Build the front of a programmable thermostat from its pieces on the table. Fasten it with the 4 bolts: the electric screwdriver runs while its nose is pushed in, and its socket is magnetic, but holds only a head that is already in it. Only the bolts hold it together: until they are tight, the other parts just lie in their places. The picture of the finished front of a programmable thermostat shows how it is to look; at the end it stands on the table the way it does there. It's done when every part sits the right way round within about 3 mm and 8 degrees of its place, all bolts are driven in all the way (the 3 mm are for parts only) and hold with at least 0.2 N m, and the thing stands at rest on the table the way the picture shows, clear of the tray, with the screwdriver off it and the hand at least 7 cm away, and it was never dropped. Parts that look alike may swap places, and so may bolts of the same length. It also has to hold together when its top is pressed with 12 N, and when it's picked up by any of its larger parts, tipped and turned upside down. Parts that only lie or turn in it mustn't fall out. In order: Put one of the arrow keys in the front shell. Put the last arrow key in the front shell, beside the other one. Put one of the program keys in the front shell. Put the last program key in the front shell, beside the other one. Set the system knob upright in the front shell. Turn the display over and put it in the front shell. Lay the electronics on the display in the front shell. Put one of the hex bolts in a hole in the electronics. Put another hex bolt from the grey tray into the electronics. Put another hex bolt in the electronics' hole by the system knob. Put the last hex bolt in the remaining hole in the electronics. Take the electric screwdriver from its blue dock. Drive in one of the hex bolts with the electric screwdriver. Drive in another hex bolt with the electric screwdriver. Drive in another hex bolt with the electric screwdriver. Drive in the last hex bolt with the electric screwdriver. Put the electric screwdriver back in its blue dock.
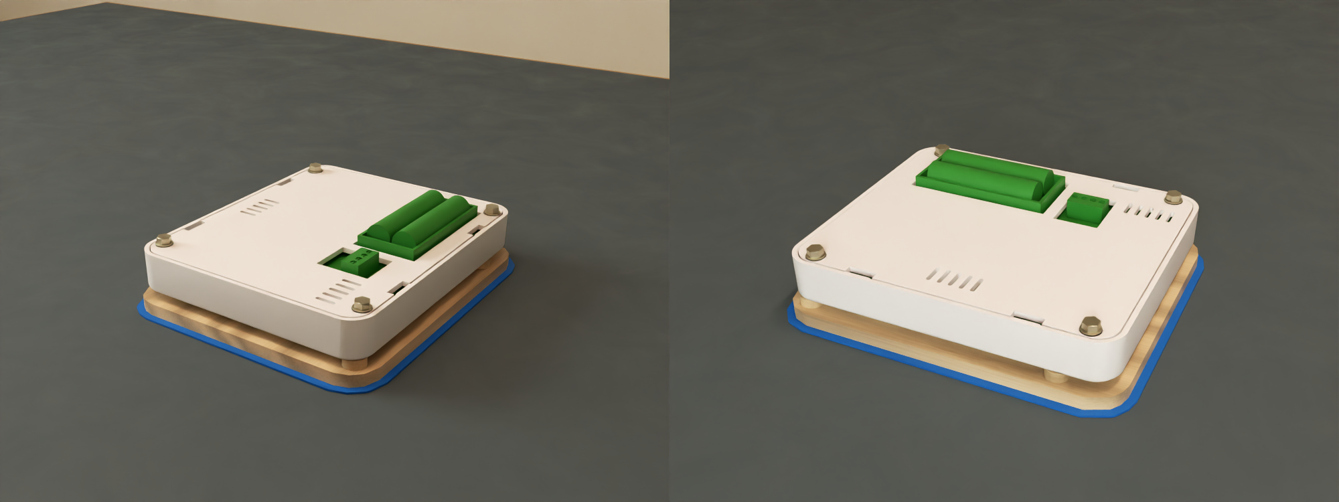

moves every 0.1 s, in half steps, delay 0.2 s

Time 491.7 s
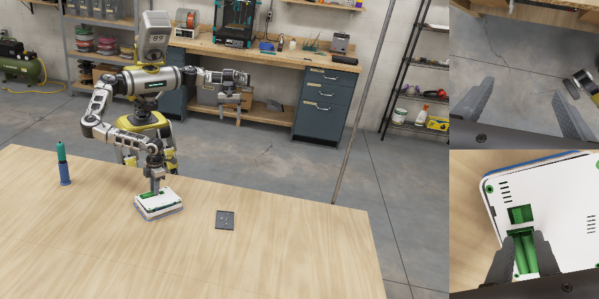C529 R448747577502600492559492419026e378685601 L526696674512598483404516522078e541669748

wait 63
R500502500500500500505
R500500500499500498500
R498498501497500497515
R494498502496502495500
R494496502496502495519
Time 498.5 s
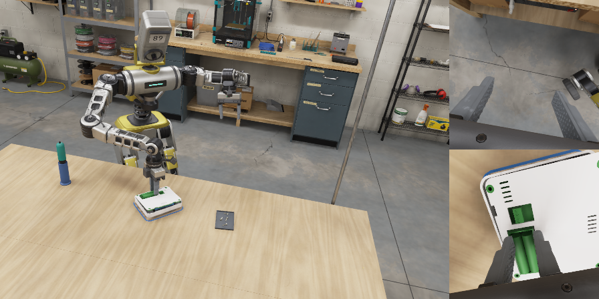C529 R448747577503600492559492419026e377685600 L526696674512598483404516522078e541669748

R499496503497502497500
R500496500
R500498500499500498500
hold
hold
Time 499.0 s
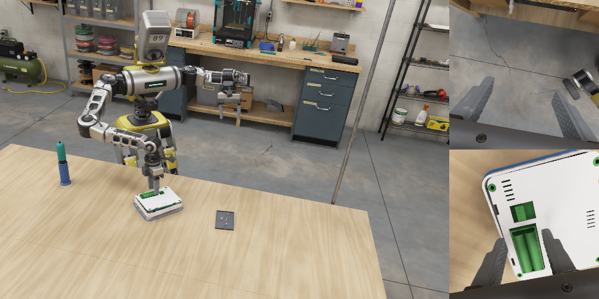C529 R447746578505599489557488419046e375685600 L526696674512598483404516522078e541669748

R500500500
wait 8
R500502500
R502506499502500504500
R502512499502500506500
R501516497502500506500
R501518497
